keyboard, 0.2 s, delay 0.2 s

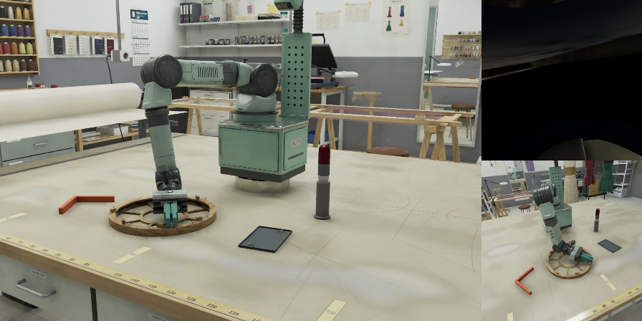R -184 426 1203, 16 23 -96, 99 0 17, 6. Camera 465, 0 22 98, 100 0 0

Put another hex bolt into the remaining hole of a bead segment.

> z15
